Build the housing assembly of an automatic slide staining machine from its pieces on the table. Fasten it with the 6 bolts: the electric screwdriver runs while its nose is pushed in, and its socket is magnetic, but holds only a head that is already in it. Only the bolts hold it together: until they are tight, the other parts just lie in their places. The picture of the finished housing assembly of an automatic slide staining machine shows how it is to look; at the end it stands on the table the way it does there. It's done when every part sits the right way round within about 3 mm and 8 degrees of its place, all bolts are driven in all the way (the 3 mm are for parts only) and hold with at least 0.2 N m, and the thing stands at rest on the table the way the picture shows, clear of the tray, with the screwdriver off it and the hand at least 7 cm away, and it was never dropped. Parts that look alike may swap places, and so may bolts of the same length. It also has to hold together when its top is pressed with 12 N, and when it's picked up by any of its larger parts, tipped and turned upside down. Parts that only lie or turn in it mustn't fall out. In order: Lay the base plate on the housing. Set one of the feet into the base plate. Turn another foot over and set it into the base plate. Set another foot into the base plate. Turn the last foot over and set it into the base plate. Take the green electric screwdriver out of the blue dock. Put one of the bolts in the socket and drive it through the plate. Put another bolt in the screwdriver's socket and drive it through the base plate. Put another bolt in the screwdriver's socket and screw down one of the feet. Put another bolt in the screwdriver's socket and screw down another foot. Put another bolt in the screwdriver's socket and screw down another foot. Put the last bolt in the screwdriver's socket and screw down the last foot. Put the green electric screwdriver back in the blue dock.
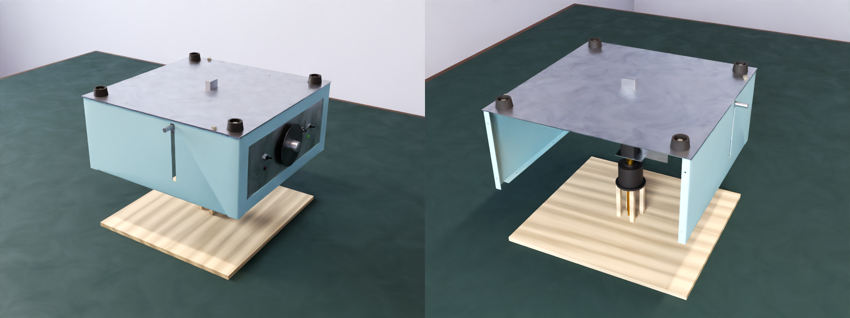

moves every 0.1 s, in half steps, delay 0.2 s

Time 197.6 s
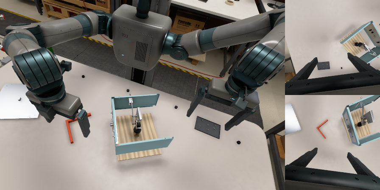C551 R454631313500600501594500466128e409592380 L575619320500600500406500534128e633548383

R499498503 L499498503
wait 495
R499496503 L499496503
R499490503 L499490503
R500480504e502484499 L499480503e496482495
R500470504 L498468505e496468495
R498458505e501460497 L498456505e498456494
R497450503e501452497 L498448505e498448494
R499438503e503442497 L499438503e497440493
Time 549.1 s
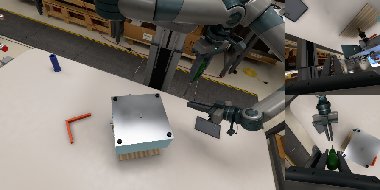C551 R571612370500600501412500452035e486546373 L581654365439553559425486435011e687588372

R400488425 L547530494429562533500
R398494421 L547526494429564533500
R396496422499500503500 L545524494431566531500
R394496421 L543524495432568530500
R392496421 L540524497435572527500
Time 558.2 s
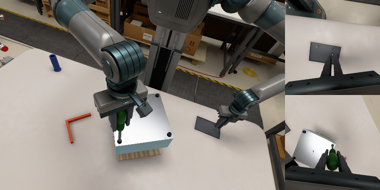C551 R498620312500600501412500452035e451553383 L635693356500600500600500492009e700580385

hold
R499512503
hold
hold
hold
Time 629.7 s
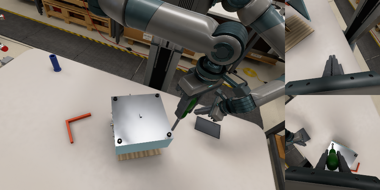C551 R549610321500600501412500452035e482545373 L599679370465586538546480587002e693590381

R510494530 L469476504560426477500
R521490556 L469476504563428474500
R533484579 L472474505565432473500
R541482600 L472474505566434471500
R547480613 L469474504568436470500
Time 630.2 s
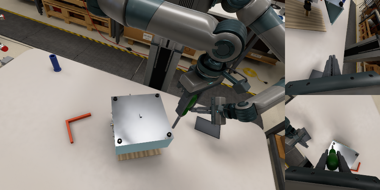C551 R551610325500600500412500452035e481545374 L593674370453573549490440579002e691592379

R551480618 L469474504571440467500
R552480619 L469474504572442466500
R552482619 L469472504574446465500
R550484622 L467472505573448463500
R546492615 L467472505577452462500e477512481
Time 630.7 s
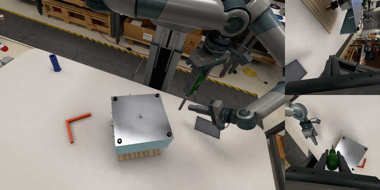C551 R561606347499600500412499452035e480542374 L587669371443557558447420526002e688596378

R540500602 L467470505579456461500
R530512578 L465468504581460460500
R517518551 L464466502580464458500
R508522529 L462464503580468458500
R502520514 L460458502580472458500
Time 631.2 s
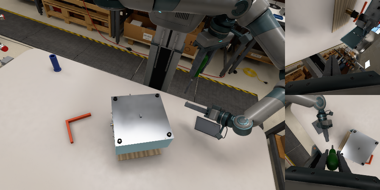C551 R570606369499600500412499452035e486540373 L580663371434539565428442462002e684598375

R499514509 L461454501570478465500
L468452502552484474500
L479460502530490483500
hold
hold
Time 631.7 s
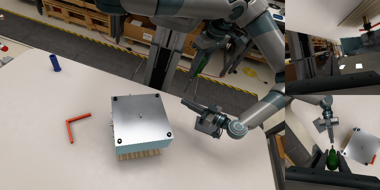C551 R571610373499600501412500452035e487542373 L572655371430522568429493430002e679600371

hold
hold
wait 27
R499498503
R499508498
R499524492
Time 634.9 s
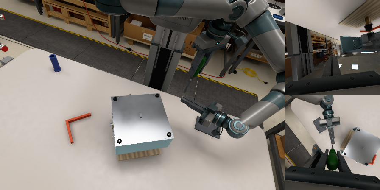C551 R571610373499600501412500452035e487542373 L571652371430521568431500428002e680599371

R500532489
R499530492
R498518496 L499496503
hold
hold
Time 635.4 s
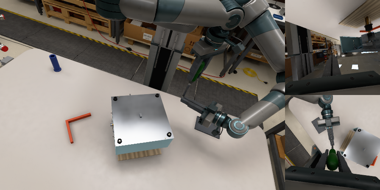C551 R571616371499600501412500452035e487546373 L571652371430521568431500428002e680599371

hold
hold
R499500503
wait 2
R499500503500506500500
R499498503500532500500
R499498503500564500500
R499498503498588501500
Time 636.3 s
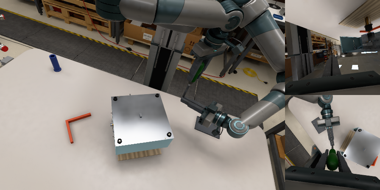C551 R571616371499600501412500453035e487546373 L571652371430521568431500428002e680599371

R499498503498598501500
R497498503498600501500
R497498503499600498500
R497498503499600498500
R499498503500594500500
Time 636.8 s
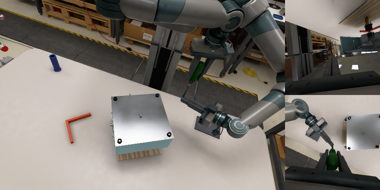C551 R571616371499600501400499509035e487545373 L571652371430521568431500428001e680599371

R500500504498558501500
R502500504498518501500
R500498504500496500500
R499496503
hold
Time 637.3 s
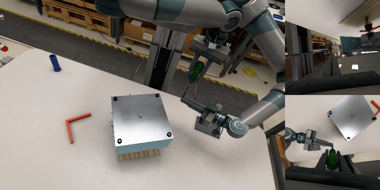C551 R571616371500600500419499559035e487544373 L571652371430521568431500428002e680599371

R499496503500498500500
hold
hold
hold
hold
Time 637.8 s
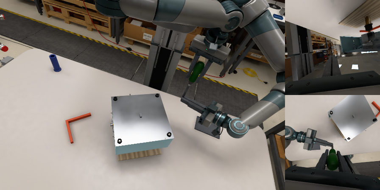C551 R571616371499600501418499557035e487544373 L571652371430521568431500428002e680599371

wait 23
L499500503500500500514
L499500503500500500509
hold
hold
L503498501
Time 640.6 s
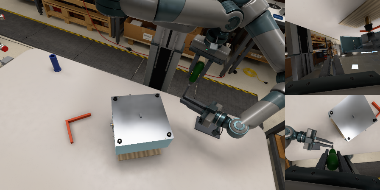C551 R572616371499600501417499556035e487544373 L571652371430520568431500428010e680599371

L511498491
R499490503 L527500482497500499500e502488495
R497476503 L547510476489502500500
R491462504 L564522478474506500500
R466456506 L583538485452512498500
